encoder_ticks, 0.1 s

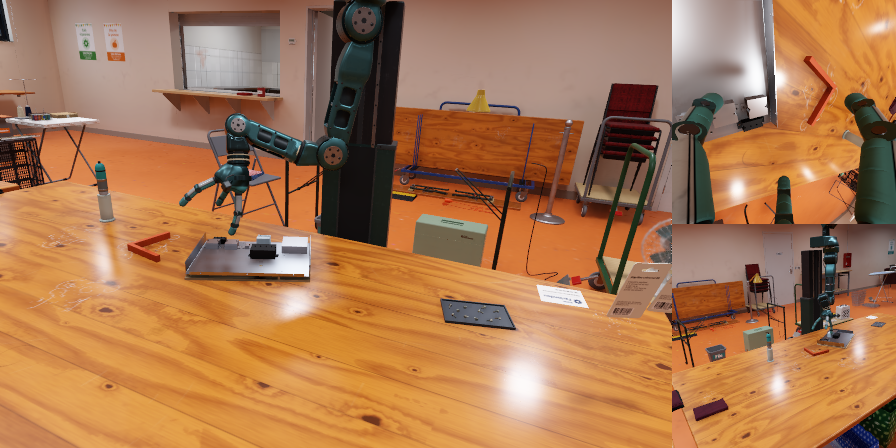R joints 69 4 107 19 -111 41, 239 -358 120, 9 -52 -85, -32 -82 47, 148, tips 0 -84 152, 73 42 152, -73 42 153. Torso joints 749. Base. Camera 1263 180 494, -93 -17 -34, -19 98 5
2829,2097,3267,2264,780,2509,148,0,-84,152,73,42,152,-73,42,153,749,0,0,2048

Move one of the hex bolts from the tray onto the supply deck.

2807,2075,3298,2173,776,2317,148,0,-85,153,73,42,152,-73,42,153,749,0,0,2048
